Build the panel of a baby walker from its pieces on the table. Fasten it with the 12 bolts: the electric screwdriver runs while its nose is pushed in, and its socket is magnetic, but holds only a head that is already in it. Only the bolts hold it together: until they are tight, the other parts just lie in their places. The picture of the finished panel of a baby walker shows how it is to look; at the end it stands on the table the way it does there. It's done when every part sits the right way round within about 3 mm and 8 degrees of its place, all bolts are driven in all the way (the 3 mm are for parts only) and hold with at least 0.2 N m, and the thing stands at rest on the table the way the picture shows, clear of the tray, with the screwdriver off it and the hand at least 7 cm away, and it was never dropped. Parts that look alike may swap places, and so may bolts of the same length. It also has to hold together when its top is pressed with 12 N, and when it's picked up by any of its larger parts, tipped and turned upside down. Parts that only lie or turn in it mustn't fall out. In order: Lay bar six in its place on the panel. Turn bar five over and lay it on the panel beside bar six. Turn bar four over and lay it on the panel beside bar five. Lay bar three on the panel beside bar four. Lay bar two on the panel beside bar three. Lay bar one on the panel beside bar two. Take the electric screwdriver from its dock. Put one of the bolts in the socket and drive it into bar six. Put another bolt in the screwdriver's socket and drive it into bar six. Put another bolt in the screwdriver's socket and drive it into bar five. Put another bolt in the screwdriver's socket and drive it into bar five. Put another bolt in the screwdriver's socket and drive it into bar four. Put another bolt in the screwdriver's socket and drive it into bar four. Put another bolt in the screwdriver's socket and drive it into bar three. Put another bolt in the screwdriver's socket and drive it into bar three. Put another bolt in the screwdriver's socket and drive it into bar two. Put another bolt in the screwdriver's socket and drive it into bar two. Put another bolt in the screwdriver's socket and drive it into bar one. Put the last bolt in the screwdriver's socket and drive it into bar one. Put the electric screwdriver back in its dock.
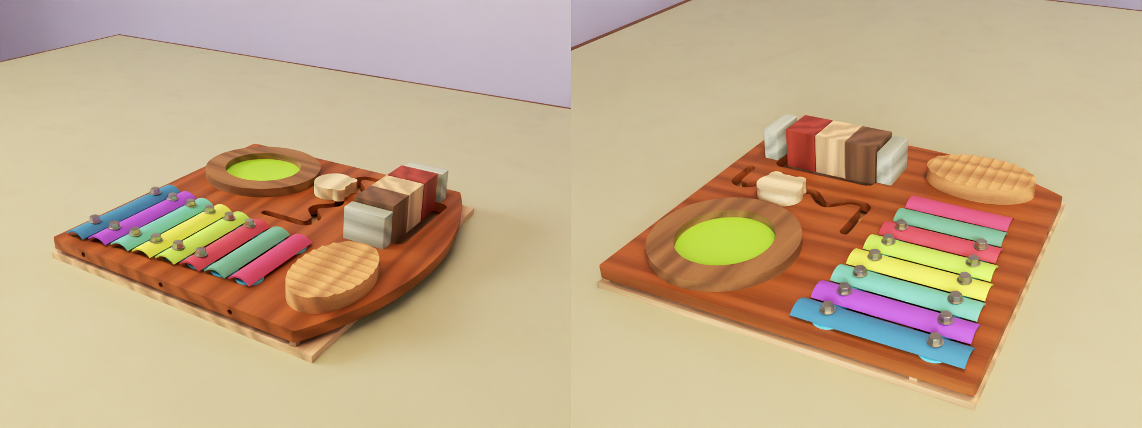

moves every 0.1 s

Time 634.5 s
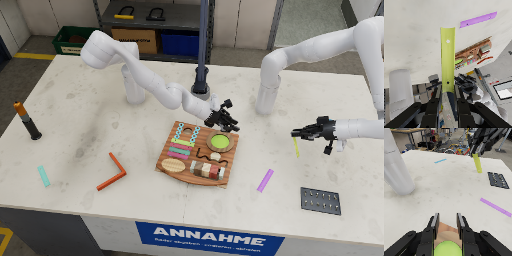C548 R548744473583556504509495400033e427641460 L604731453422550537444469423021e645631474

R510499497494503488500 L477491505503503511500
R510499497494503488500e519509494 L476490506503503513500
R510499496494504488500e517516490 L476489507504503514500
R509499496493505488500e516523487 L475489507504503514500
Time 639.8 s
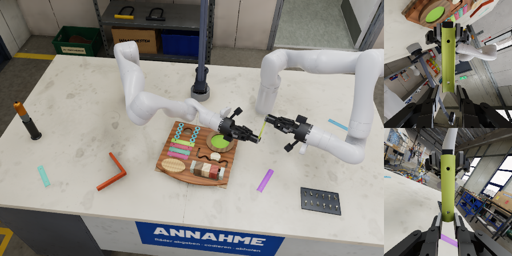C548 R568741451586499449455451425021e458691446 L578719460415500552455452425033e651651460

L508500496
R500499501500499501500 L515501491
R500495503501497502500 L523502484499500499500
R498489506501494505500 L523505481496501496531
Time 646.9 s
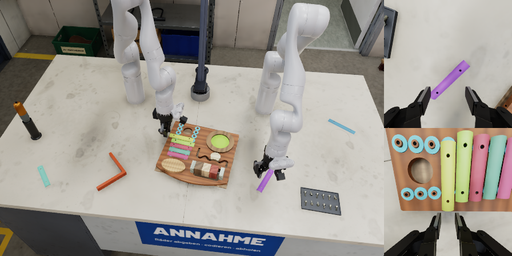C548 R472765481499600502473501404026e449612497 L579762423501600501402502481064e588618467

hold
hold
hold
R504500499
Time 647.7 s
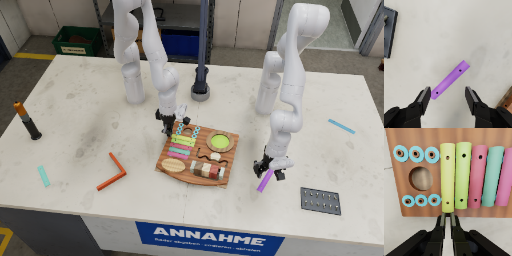C548 R475765480499600502473501404009e451612497 L579762423501600501402502481064e588618467

R505500499
hold
R501500500499500500531
R499498500
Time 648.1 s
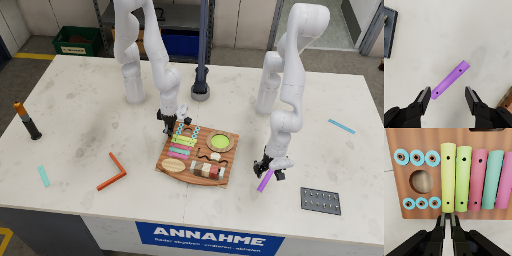C548 R476765480499600501473501404011e452613497 L579762423501600501402502481064e588618467

R497495501500500500500
R497489500
R498483501
R499483499
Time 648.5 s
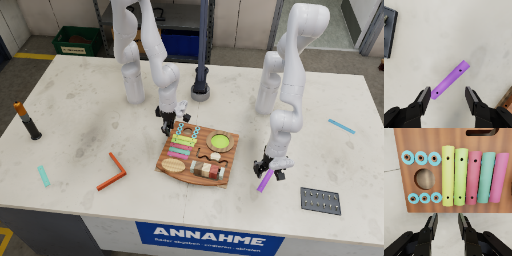C548 R475760480499600501473501404040e448610500 L579762423501600501402502481064e588618467

R500489501
R500495500
hold
hold
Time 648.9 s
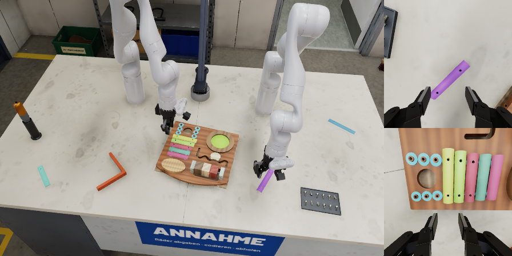C548 R475757480499600501473501404040e446609502 L579762423501600501402502481064e588618467

R500500500
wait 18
R500497500
R499492500
R493490497500502500524
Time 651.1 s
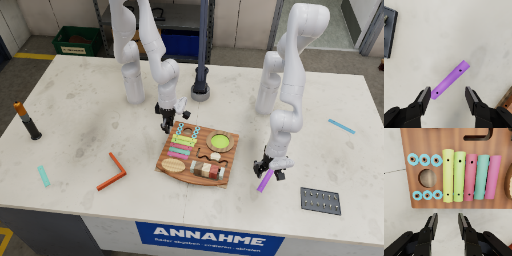C548 R475755480499600501472501404040e445608504 L579762423501600501402502481064e588618467

R479494492500507500500
R467499486500511500500
R458502483500514500500
R454503481500515500500
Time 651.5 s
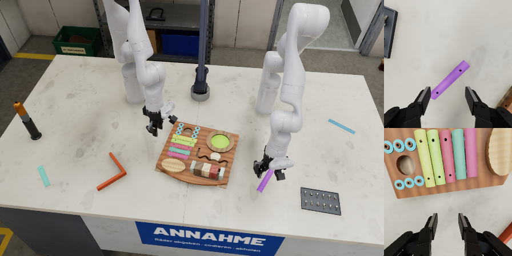C548 R460755474499600501457501410040e439607504 L579762423501600501402502481064e588618467

R452503481500515500500
R452503481500515500500
R452503482499515500500
R451504481499516500500
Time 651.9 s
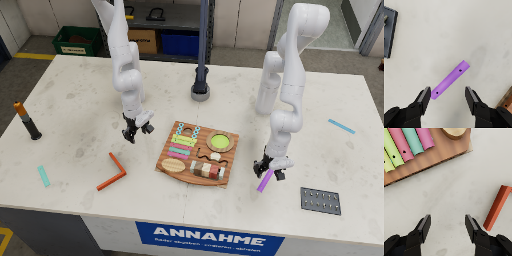C548 R440756466500600501438501422064e429607501 L579762423501600501402502481064e588618467

R452504481500515500500
R452504480500515501500
R453504481499515501500
R453504481499515500500
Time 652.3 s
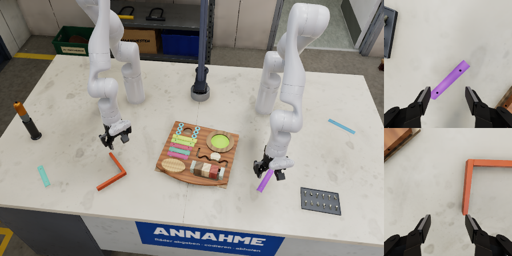C548 R420758457500600500422500438064e420610497 L579762423501600501402502481064e588618467

R453503481500515500500
R452503481500516500500
R452503481500515500500
R452504482499515501500
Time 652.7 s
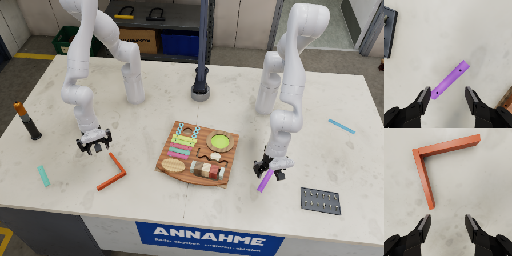C548 R402759450500600501411500454064e410614492 L579762423501600501402502481064e588618467

R453503481499515501500
R453504481500515500500
R452503480500515500500
R453505481499515500500
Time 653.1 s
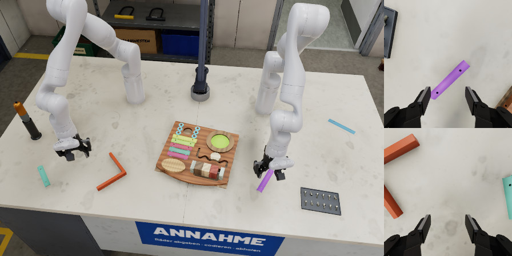C548 R380761441500600500402500478064e401619487 L579762423502600501402502481064e588618467

R453504481499515500500
R452504482500515500500
R453503481500515500500
R454503482499515501500
